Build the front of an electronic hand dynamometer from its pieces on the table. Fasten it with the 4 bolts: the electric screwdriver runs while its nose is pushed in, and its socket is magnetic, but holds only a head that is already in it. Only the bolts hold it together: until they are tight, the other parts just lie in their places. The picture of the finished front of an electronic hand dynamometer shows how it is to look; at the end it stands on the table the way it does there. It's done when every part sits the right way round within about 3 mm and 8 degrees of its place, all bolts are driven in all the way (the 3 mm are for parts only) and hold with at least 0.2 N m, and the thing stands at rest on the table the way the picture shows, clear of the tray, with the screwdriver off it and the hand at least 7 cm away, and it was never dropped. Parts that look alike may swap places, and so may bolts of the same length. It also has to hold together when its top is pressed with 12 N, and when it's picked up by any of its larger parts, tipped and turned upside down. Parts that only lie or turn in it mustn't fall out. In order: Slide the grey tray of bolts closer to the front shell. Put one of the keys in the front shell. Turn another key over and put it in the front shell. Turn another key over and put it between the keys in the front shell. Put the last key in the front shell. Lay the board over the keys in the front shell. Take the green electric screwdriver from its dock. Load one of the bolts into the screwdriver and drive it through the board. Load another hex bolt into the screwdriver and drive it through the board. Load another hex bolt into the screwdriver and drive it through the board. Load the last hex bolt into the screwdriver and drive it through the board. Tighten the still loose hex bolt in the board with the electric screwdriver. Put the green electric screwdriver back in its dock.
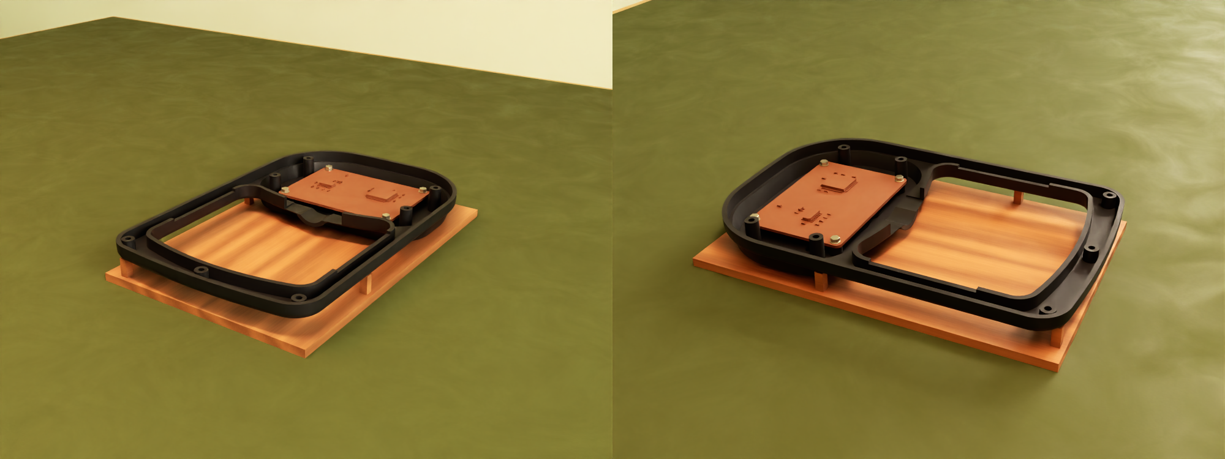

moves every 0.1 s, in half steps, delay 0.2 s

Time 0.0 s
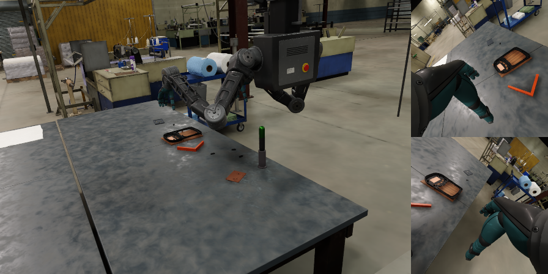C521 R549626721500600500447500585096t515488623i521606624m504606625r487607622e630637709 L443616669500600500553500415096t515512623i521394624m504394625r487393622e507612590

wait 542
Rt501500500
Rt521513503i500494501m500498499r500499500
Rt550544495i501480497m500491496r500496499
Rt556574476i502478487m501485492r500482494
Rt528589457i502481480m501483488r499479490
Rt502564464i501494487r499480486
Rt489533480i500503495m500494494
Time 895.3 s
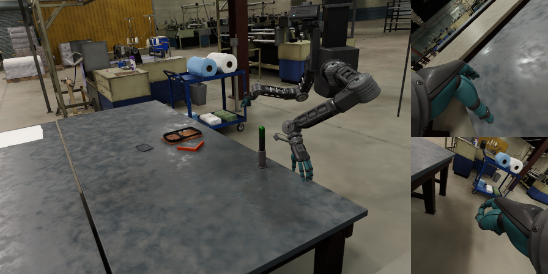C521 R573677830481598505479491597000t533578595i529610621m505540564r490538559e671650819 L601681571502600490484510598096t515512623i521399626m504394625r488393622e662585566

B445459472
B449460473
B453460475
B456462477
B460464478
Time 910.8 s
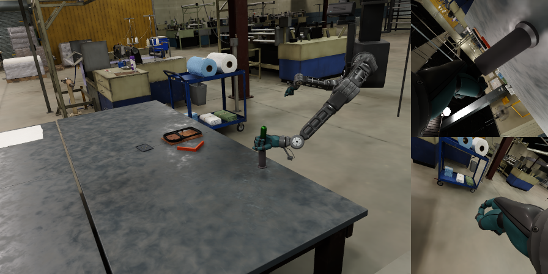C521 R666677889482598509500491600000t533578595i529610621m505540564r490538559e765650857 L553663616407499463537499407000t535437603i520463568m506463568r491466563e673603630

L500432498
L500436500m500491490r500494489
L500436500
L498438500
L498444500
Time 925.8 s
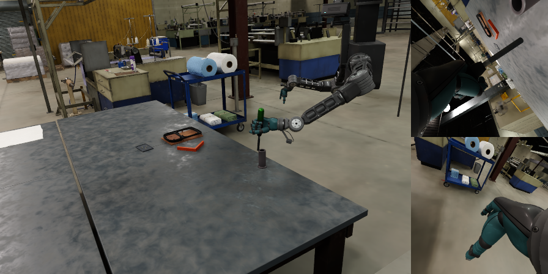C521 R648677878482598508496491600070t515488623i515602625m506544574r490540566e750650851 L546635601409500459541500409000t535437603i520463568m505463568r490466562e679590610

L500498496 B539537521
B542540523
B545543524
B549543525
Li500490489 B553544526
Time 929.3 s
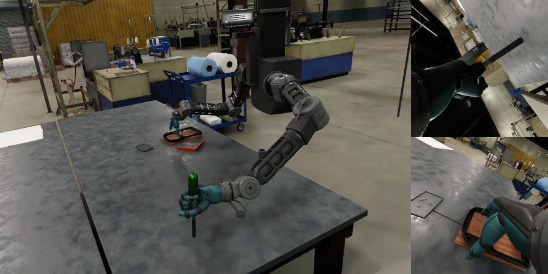C521 R437677731480598499450491586070t515488623i515602625m506544574r490540566e538650754 L476635439438500421579500438000t535437603i520463568m505463567r491466562e589590508

hold
hold
hold
Lm501490491
Lr499493490
hold
hold
Lr500493490
Lm500491491
Li501490491
hold
Lm499490491
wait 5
Li500490490
hold
Lr499493489
Lm500491491
hold
Li501490490
hold
hold
Rt500502501i500499500
R488502497498502502500t500516501i500488501
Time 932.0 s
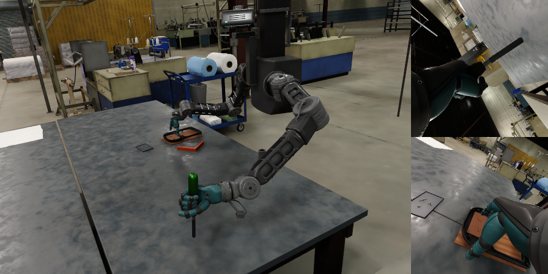C521 R437677731480598499450491586070t515488623i515602625m506544574r490540566e538650754 L476635439438500421579500438000t535437603i520463568m505463568r491466562e589590507

R468506492t500517498
R443510485494506504500t500513497i500492499
R423512480492508506500t500509492i500492490
R411516478490508508500t501511485i500490484
R405518479492508510500t501511486i501490484
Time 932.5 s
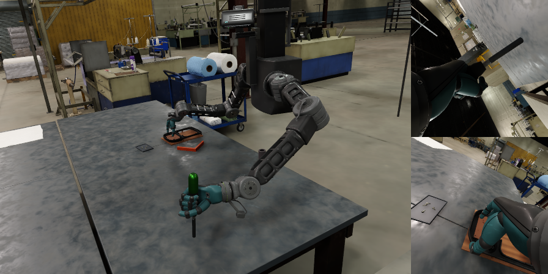C521 R429679730479598496453493588046t515506621i515589625m506544574r490540566e534650750 L476635439439500421579500439000t535437603i520463568m505463568r491466562e589590507

R403518479492510510500t501511491i501491491e430486447
R401518477490510510500t501510497i502490497
R407524480490508508500t501511499i501489499
R419532482492508508500i502488500
R447536487t500505500i500495500
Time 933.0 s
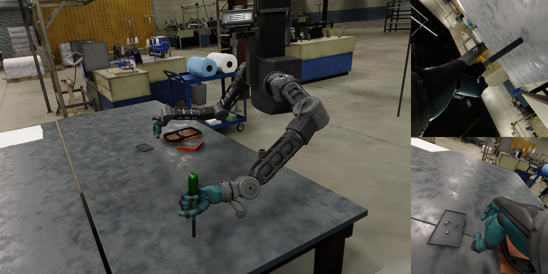C521 R404683724471595490461498592019t517523607i517571608m506544574r490540566e516648735 L476635439439500421579500439000t535437603i520463568m505463568r491466562e589590507

R474536495498502504500t500503500i500495500
R494528500t500505500i500496500
R502514500t500497499i501496499r500500499
R500504500t501504497i502490496m500500497r500500497
Rt502511494i503486492
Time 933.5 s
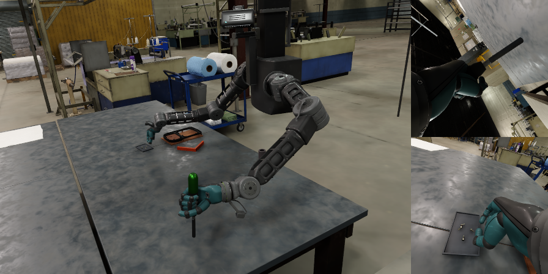C521 R394691722468594488464500593006t517531606i518561608m506544574r490540566e507645726 L476635439438500421579500438000t535437603i520463568m505463568r491466562e589590507

R500500500t502516493i503485491m500500497r500500497
Rt501511496i501494497m500500497r500500497
Rt499496503i498510505m500500503r500500503
Rt499495503
Rt499495503
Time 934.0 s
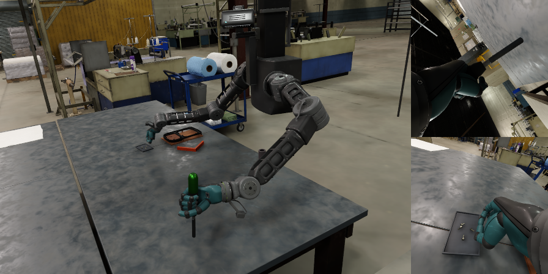C521 R394691722468594488464500593000t518540603i522551604m506544570r490540562e508645726 L476635439438500421579500438000t535437603i520463568m505463568r491466562e589590507

hold
Ri499500500 Lm501491490
hold
hold
hold
hold
Lm500491491
hold
hold
Lm499490491
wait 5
Li501491489
hold
hold
hold
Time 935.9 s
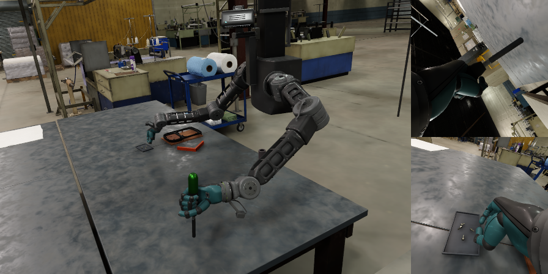C521 R394691722468594488464500593002t517534606i518560608m506544574r490540566e508645726 L476635439438500421579500438000t535437603i520463568m505463567r491466562e589590507

hold
Li501490490
hold
Lm500490491
hold
Lr500493489
hold
hold
hold
hold
hold
hold
hold
hold
hold
hold
hold
hold
Lr499493490
hold
hold
hold
hold
hold
hold
Lm501490492
hold
hold
hold
Li500490490
Lm499490491
hold
hold
hold
Lm500491491
hold
hold
hold
hold
hold
Li501490490
hold
hold
hold
hold
hold
hold
hold
Lr500493489
hold
hold
hold
hold
hold
hold
Lr499493489
hold
hold
hold
hold
Li501490491
Lm500491490
hold
hold
hold
hold
hold
Lm500490491
Li501490490
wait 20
R498502498
R494506498
R492508496500498500500 Lm500490492
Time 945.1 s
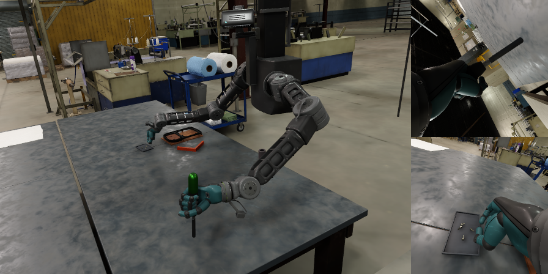C521 R394691722468594488464500593002t517534606i518560608m506544574r490540566e508645726 L476635439438500421579500438000t535437603i520463568m506463567r491466562e589590507

R492508496
R492510496500498500500
R492510496
R492510496500498500500
R494512498
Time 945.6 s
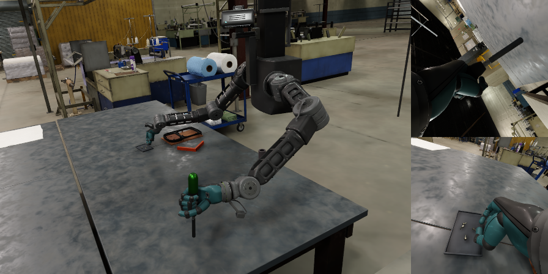C521 R393693721468594487463500593002t517534606i518560608m506544574r490540566e506644725 L476635439438500421579500438000t535437603i520463568m506463568r491466562e589590507

R496512498 Lm499491491
R498512498
R500510498
R500510500
R500508500
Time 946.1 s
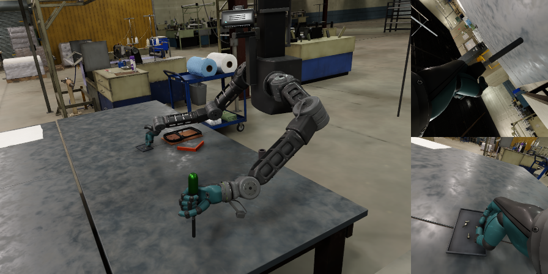C521 R391696720469594487462500592002t517534606i518560608m506544574r490540566e505643723 L476635439438500421579500438000t535437603i520463568m505463568r491466562e589590507

R500506500
R500500500
Lm500491491
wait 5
Lm500491491
hold
hold
R502502498
R502504498
hold
hold
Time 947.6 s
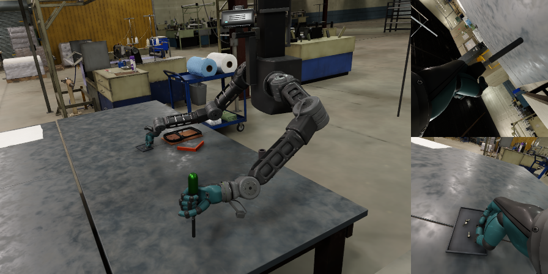C521 R391698720468594487462500592002t517535606i518559608m506544574r490540566e505643723 L476635439438500421579500438000t535437603i520463568m505463568r491466562e589590507

Rt500504500i500495500
Lm501490491
Ri501495500
R500504500i501495500
Rt500501500
Rt500502501
Rt500499500i499500500 Li500490489m499491491
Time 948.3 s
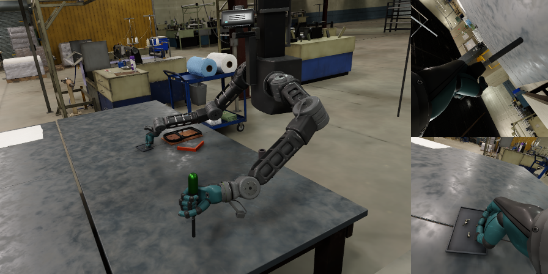C521 R391698721468594487462500592000t518539606i519553608m506544574r490540566e505643723 L476635439438500421579500438000t535437603i520463568m506463568r491466562e589590507

Rt500501499i500498499m500500499r500500499
Rm500500497r500500497 Lr500493490
hold
Rm500500497r500500497
Rm500500497r500500497 Li501490490
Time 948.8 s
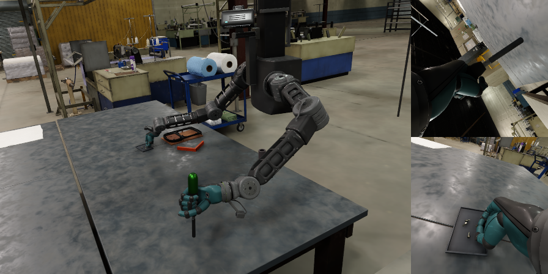C521 R391698721468594487462500592000t518538606i519552607m506544573r490540565e505643723 L476635439438500421579500438000t535437603i520463567m505463567r491466562e589590507

Rm500500497r500501498
Rr500501498
hold
R502500498t500503499i500497499m500500499
R502496498m500500498r500500499
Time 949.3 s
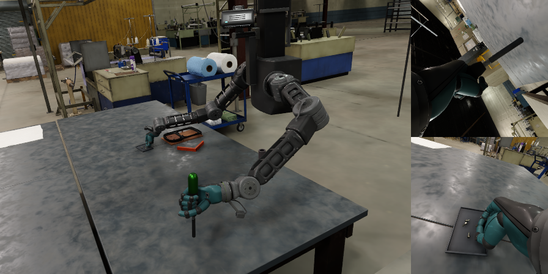C521 R391698721468594487462500592000t518538606i519552607m507544568r490541560e505643723 L476635439438500421579500438000t535437603i520463568m505463567r491466562e589590507

R500490498
R498482498r500501499
R498482500i501497498m500500499
Rr500500499
hold
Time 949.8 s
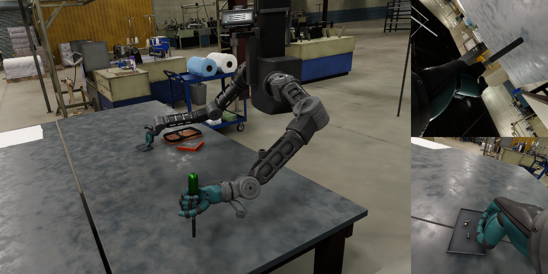C521 R391695720468594487462500592000t518538606i519551608m507544566r490542559e505643724 L476635439438500421579500438000t535437603i520463568m505463567r491466562e589590507

Lr499493490
R500500498
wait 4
Lm501490491
hold
hold
hold
Lm500490491
hold
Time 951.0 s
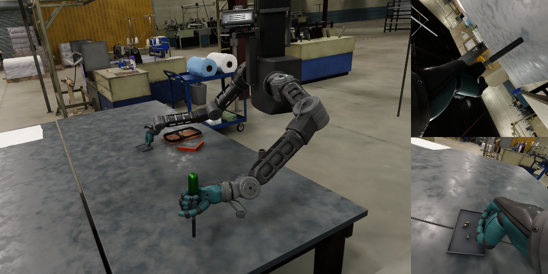C521 R391695720468594487462500592000t518539606i520551608m507544566r490542558e506644724 L476635439438500421579500438000t535437603i520463568m505463567r491466562e589590507

hold
Lm499490491
hold
hold
hold
hold
Lr499493489
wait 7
Lm500490491r500493490
hold
hold
hold
Li501490491
hold
hold
hold
hold
hold
hold
Rt501503498 Li501490490
hold
hold
hold
Lm501490491
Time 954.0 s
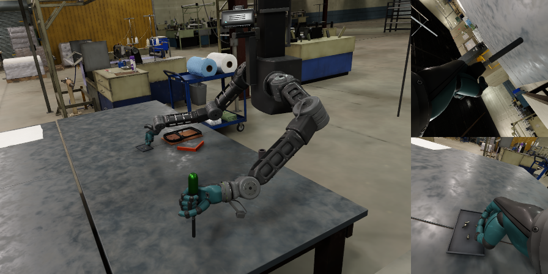C521 R391695720468594487462500592000t518538606i520551608m507544566r490542558e506644724 L476635439438500421579500438000t535437603i520463568m505463568r491466562e589590507

hold
hold
hold
hold
Lm499490491
hold
Lr499493489
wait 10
R498490500
R498470500
R500452496 L498498502
R507446486500498500500 L498500506502500500500
R511454474500494500500 L495504518508500500500
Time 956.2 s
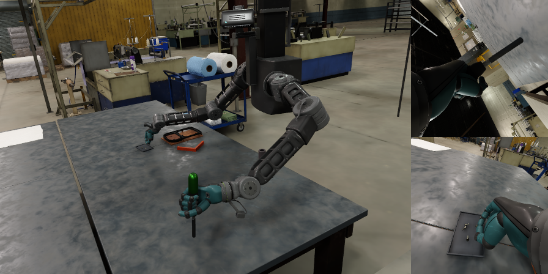C521 R391691720468594487462500592000t518538606i520551608m507544566r490542558e506643724 L476635439438500421579500438000t535437603i520463568m505463568r491466562e589590507

R516470467500488498500 L490510536514502499500
R524484457500482498500 L483514557522502499500
R535488440500478500500 L476520577528502501500
R544490424500474500500e532522509 L474526589532502502500
R548492416498472500500 L476528593534504500500
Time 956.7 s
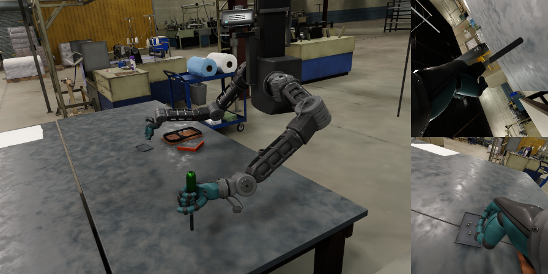C521 R396682712470594484453500588000t518538606i520551608m507544566r490542558e508645726 L473638449438509422578508438000t535437603i520463568m505463568r491466562e591589508

R548492418500472500500 L474526593534504500500
R548492416500472500500 L472524591534504500500
R546492414500472500500 L470526591534502502500i501491489
R548492414498472500500e518512497 L472526591534502502500
R550492414498472500500 L472528593534504500500
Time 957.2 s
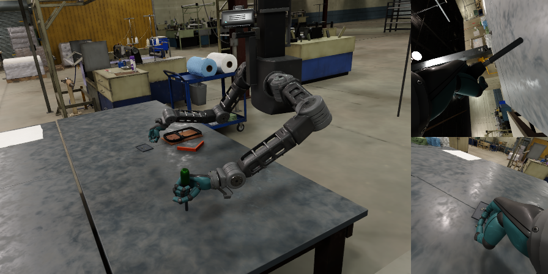C521 R408680690475594478433499574000t518538606i520551608m507544566r490542558e516651727 L466646473436531430577526441000t535437603i520463568m505463567r491466562e592589508

R550494414500472498500 L474526593534504500500
R546496412500472498500 L474524591534504500500
R542494412500472500500 L474524591534504502500
R544492412498472500500e505506486 L474524593534502502500r499493490
R548492412498472500500 L476528595534502500500e462512502
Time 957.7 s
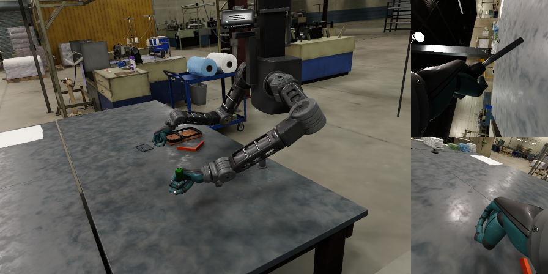C521 R421678668482594472416500555000t518538606i520551608m507544566r490542558e520654724 L459654498434549444575544450000t535437603i520463567m505463567r491466562e587592507

R550492416500472500500 L478530591534502500500i500490490
R550490414500472500500 L476530589534504502500
R548490416500472498500 L474532589534504500500
R546490416500472500500 L474530591534504500500e449522510
R546490416500472500500e493500476 L472530591534502502500i501490490r500493490
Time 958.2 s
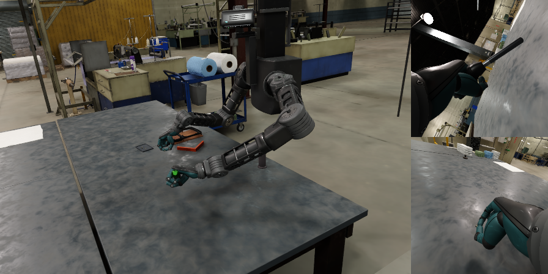C521 R434676645489594468405500532000t518538606i520551608m507544566r490542558e522656719 L453663523432563463573558464000t535437603i520463568m505463567r490466562e577596508

R548490414498472500500e483490483 L472530589532502502500
R546488416498472500500e473480489 L474532587532502500500
R542492424500474500500e464478492 L476528583530504499500
R535492436500478500500e464480490 L481522569526502501500
R526494453498484498500 L486516549518502501500m501490491
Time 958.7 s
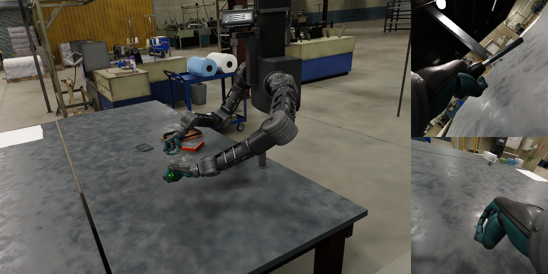C521 R447673623497594466400500507000t518538606i520551608m507544566r490542558e518654714 L446671547431570484572567481000t535437603i520463568m505463567r491466562e564603512

R517496471498490498500 L491508530512502499500
R507498486
hold
hold
L500500500
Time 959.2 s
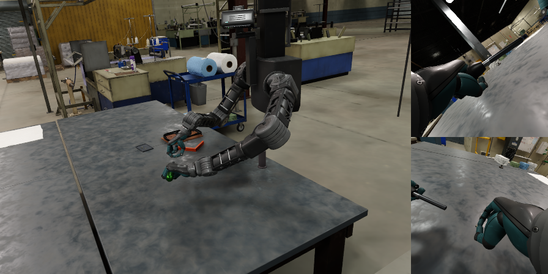C521 R452672614501594466400500497000t518538606i520551608m507544566r490542558e514652711 L443674557430571494572569489000t535437603i520463568m506463567r491466562e558607515

Li501490490m499490491
hold
hold
Lr499493490
hold
L500498500
L500498500500498500500
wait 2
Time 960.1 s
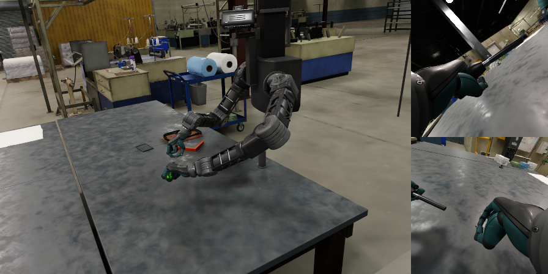C521 R452672614501594466400500497000t518538606i520551608m507544566r490542558e514652711 L443675557430571494572569488000t535437603i520463568m505463567r490466562e558607515

hold
hold
hold
Lm500490492
hold
hold
hold
hold
hold
Li502490490
hold
Lr500493490
hold
Li501490490m500490491
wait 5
Li500490490
hold
hold
Lm500491491
hold
Lr499493491
hold
hold
Li501490490r499493490
hold
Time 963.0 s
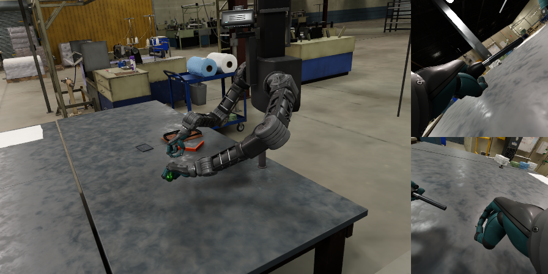C521 R452672614501594466400500497000t518538606i520551608m507544566r490542558e514652711 L443675557430571493571569489000t535437603i520463568m506463567r491466562e558608515

hold
hold
hold
hold
hold
hold
hold
Lr500493490
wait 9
Li502490490m500490491
hold
hold
hold
hold
Li501490490
hold
hold
Lr499493489
Li500490490
hold
hold
Lr499493490
hold
hold
hold
hold
hold
hold
Li501490490
hold
hold
hold
Lr500493490
hold
Lm499490492
hold
hold
hold
hold
Lr499493491
hold
Lm500490491
hold
Li502491490
hold
Lm501491491
Lr500493490
hold
Li501490490
hold
hold
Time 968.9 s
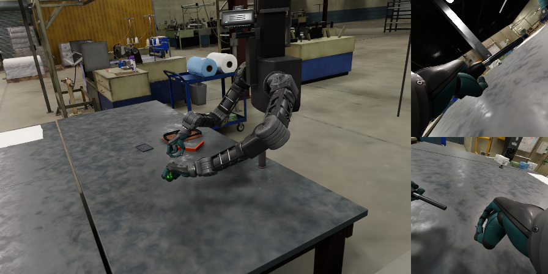C521 R452672614501594466400500497000t518538606i520551608m507544566r490542558e514652711 L443675557430571493571569489000t535436603i520463568m505463567r491466562e558608515

Li500490490m499490491
hold
Lr499493490
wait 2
L500500508
R500500500500500496500 L503500524
R500500500500498494500 L504502540
R498500500500498492500 L504502546
R498500500500498492500 L502504548498502500500
R500500500500500492500 L502504548
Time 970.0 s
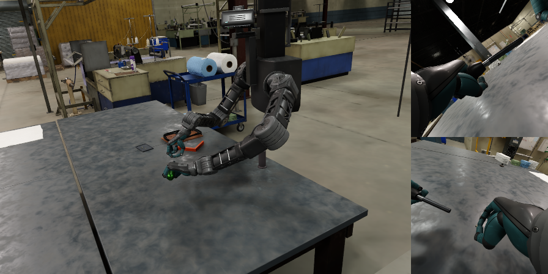C521 R452672614503594466400502496000t518538606i520551608m507544566r490542558e513651711 L444675561430571494571569489000t535436603i520463568m505463567r491466562e556609516

R500500500500500492500 L502506544
R500500500500498494500 L504506540
R498500500500498496500 L503502528
L501500514i501491490
Lm501490491
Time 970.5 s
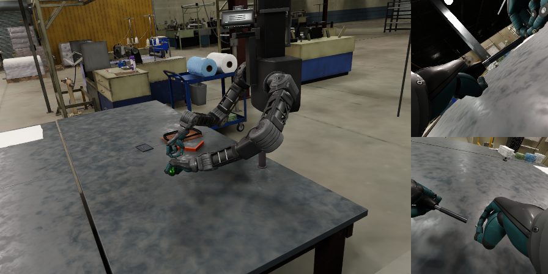C521 R452672614510594466401509495000t518538606i520551608m507544566r490542558e512651710 L444677573430571493571569488000t535436603i520463568m505463567r491466562e552613519

L500498498500500498500
L500498500
hold
hold
hold
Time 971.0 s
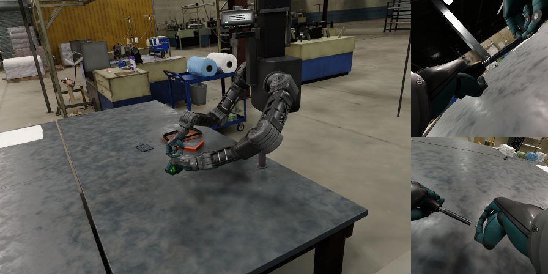C521 R452672614511594467401510495000t518538606i520551608m507544566r490542558e512651710 L444677575430571494572569488000t535436603i520463568m506463567r491466562e552613520

Lm500490491
hold
Lm499490491
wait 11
Li502491490
Lm500490492
hold
hold
hold
Li501490490
hold
hold
Li500491490
Lr500493489
Lm500491491
hold
hold
Lr500493491
hold
hold
hold
Lr499493491
hold
hold
hold
Lr499492492
hold
hold
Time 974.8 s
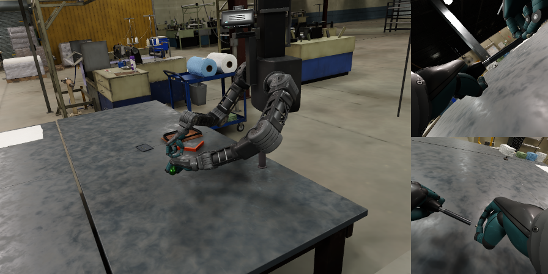C521 R452672614511594467401510495000t518538606i520551608m507544566r490542558e512651710 L444677575430571494571569488000t535436603i520463568m505463568r491467561e552613520

hold
Li501491490
hold
hold
hold
hold
hold
hold
hold
hold
hold
hold
hold
hold
hold
hold
Lr500492492
hold
hold
hold
Li501491489
hold
hold
hold
Lr499492492
hold
hold
hold
hold
hold
hold
hold
hold
hold
hold
hold
hold
hold
hold
hold
hold
hold
hold
hold
Lr499493492
hold
hold
hold
hold
hold
Li501490490
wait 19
Li501491489
hold
Lm501491490
hold
hold
Lr500493491
